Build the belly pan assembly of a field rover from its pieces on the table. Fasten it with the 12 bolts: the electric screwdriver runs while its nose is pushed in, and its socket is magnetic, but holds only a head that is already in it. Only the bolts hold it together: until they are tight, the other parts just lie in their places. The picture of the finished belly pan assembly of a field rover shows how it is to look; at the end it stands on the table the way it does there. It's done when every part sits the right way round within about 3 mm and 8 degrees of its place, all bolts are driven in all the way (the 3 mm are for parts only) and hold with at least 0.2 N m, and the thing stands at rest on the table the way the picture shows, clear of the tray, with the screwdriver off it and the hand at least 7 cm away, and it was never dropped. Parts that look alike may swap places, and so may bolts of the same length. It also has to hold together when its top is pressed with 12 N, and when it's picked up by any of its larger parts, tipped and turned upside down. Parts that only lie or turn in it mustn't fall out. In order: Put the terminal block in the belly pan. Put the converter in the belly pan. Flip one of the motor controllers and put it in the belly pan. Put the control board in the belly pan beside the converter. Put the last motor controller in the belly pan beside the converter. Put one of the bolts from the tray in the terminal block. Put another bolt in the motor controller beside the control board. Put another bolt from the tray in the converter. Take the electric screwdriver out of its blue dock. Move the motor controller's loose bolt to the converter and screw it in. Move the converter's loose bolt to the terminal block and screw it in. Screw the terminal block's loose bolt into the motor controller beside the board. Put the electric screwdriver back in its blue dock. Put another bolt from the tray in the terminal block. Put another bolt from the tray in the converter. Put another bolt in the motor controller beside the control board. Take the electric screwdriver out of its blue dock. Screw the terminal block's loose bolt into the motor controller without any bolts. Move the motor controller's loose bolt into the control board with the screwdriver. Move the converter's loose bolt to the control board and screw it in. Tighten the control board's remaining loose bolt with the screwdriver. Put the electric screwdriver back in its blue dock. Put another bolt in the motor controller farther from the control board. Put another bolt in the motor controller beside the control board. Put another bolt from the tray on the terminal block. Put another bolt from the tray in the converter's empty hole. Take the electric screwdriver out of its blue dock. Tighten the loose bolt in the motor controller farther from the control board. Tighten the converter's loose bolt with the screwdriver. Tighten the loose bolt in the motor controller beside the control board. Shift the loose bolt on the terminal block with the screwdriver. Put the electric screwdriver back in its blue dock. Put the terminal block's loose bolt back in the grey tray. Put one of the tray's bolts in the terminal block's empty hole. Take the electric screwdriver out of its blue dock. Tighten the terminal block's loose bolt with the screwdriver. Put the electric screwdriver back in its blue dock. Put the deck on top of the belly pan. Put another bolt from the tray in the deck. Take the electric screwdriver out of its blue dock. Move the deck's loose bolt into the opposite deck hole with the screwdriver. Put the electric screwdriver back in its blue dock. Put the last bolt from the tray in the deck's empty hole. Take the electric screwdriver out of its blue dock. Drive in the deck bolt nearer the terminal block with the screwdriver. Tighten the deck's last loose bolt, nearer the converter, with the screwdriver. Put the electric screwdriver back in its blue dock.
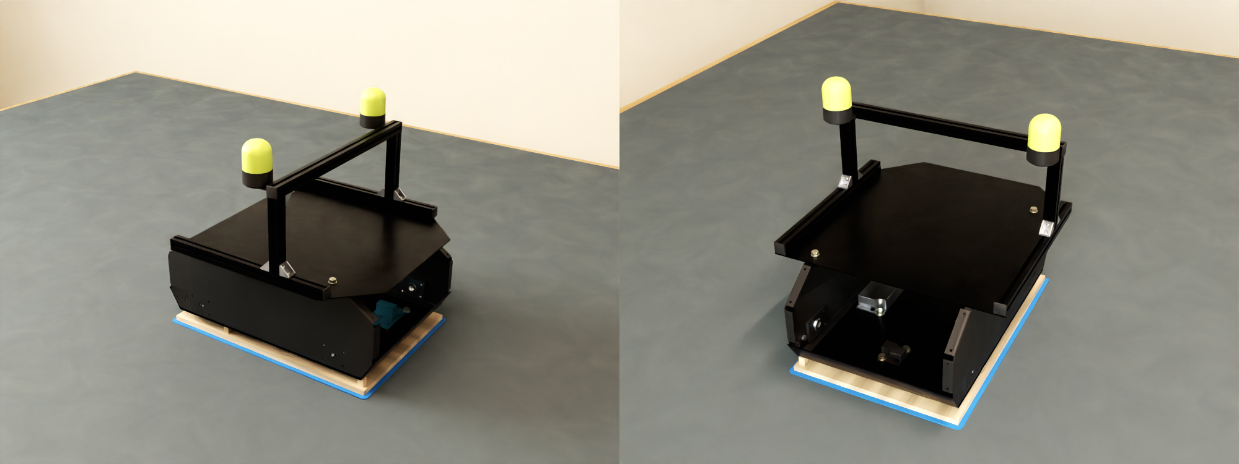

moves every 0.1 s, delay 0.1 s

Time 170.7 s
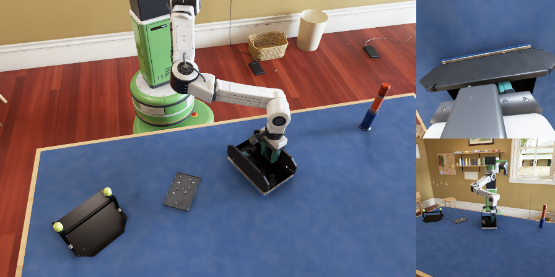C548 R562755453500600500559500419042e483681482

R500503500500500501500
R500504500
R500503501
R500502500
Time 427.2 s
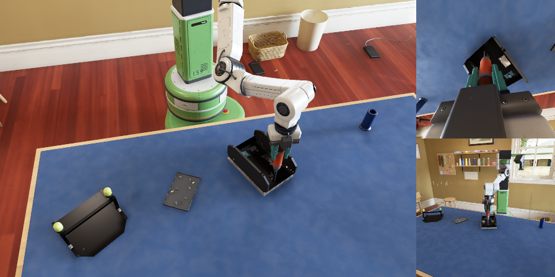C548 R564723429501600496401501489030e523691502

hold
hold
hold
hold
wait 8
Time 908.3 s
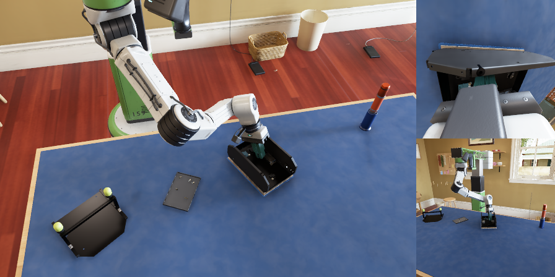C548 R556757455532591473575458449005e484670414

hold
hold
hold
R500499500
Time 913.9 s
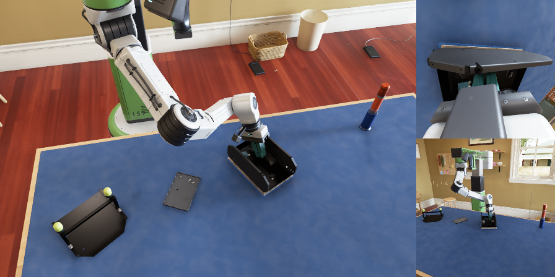C548 R555756455532591473575458449009e483669413

R496470497
R494459495e494472487
R488457493504503501500
R477464488510510503500
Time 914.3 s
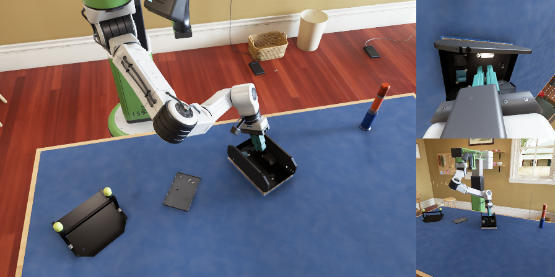C548 R553742454532591474575459449009e482662410

R467477484515516506500e463487477
R463488483517520508500
R462496484519522510500
R461500484519523511500
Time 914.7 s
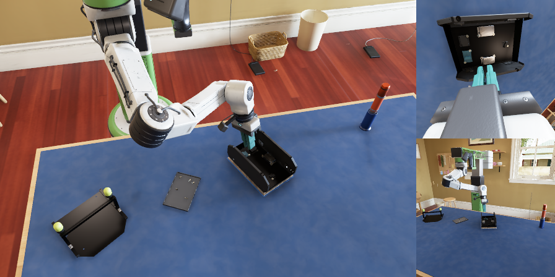C548 R539733447519598488562479425009e468655400

R461500484517523512500e461500488
R460500484516523513500
R460499484515523515500
R460498484514522516500
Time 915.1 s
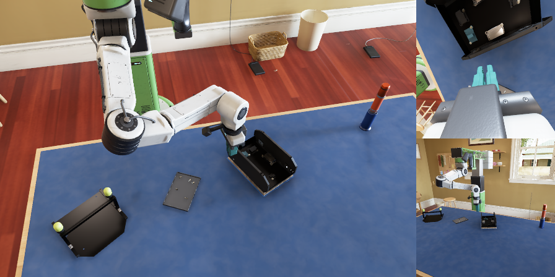C548 R523733440501600510534509406009e450656395

R461498484512522517500e473495496
R461498484511522519500
R461499484511522520500
R461501484510521521500
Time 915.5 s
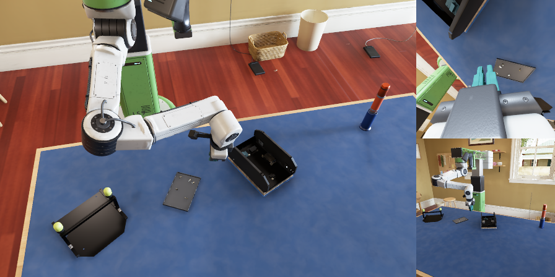C548 R506732433482594530497530405009e437655393

R461502482508520522500e486497499
R462505482507519523500
R463508482507519524500
R464512482506518525500
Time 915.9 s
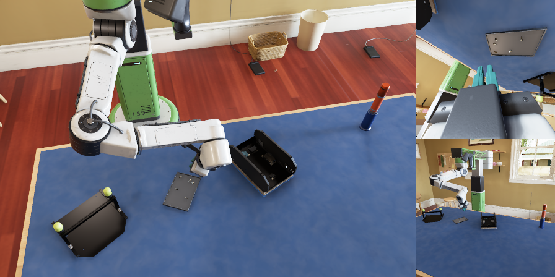C548 R487734425464578551455533417009e429656393

R465517482505516525500e504507502
R466523483504514525500
R468528484503513525500
R471532486502511524500
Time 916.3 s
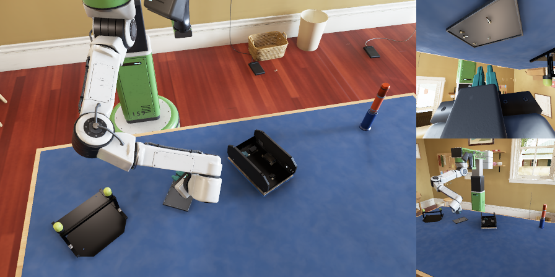C548 R473744417452558565428516432009e432662395

R477531489501508521500
R490528496500504513500
R499521500500501506500
R501511501
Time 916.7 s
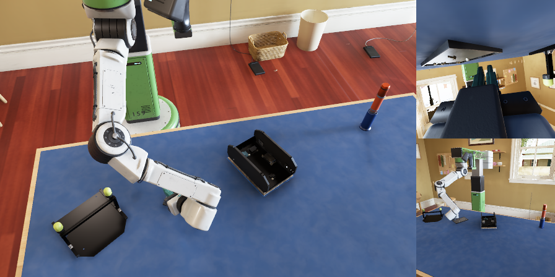C548 R467755415446547570421501439009e438670398

R500503501499500500500
hold
hold
hold
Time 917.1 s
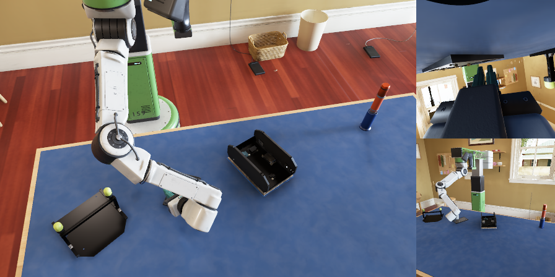C548 R467756415446547570421500439009e439672399

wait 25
R503499502
R508498505e506498499
R512498508500501500500
R513499510
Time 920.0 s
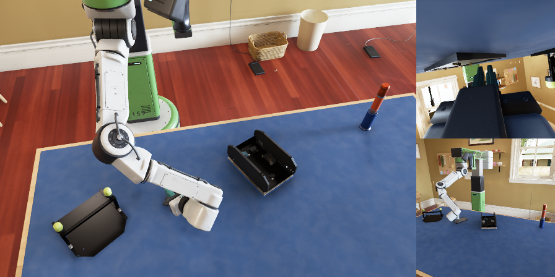C548 R470756416446547570421500439009e441672398

R512500509
R509501507
R506502504
R503503502
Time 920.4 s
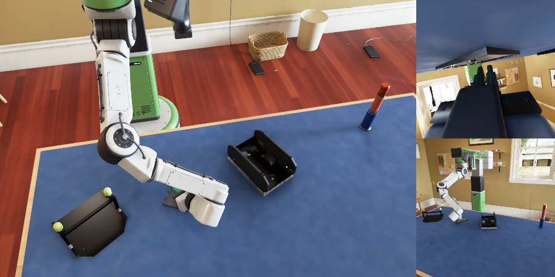C548 R474756420446547570420500440009e444673399

R501504501
R500504500
R500504500
R499504500
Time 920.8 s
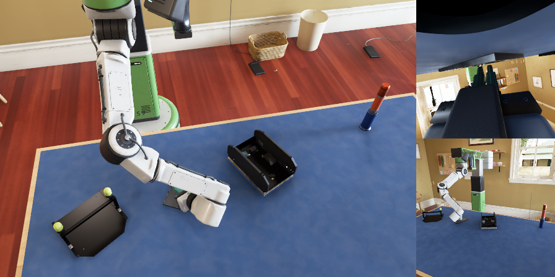C548 R475758420447547570420500440009e444674400

hold
hold
R500500500
hold
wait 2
